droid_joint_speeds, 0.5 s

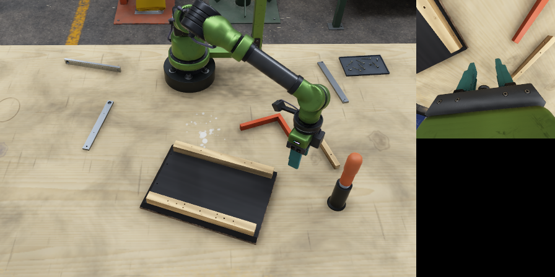R joints -5 52 52 83 -65 78 -14, 398 297 68, 0 0 -100, -83 56 0, 43. Camera 1101 52 983, -64 1 -77, 1 100 0

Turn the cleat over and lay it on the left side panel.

[-0.02, 0.00, -0.01, 0.00, 0.00, 0.00, 0.04, 0.54]
